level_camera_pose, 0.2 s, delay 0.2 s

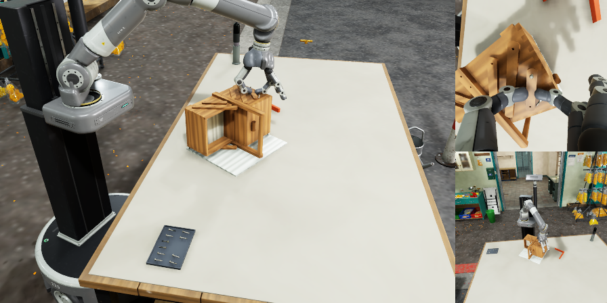R 95 671 1421, -13 99 -3, 97 13 21, 10, tips 0 -17 158, 30 113 166, 0 16 160, -30 113 166. Base. Camera 855, 0 55 84, 100 0 0
R524668605487599497597513521010t500500500i500500500m500500500r500500500 B500500500

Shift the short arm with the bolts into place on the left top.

R524668605487599497597513521000t500502499m500497499
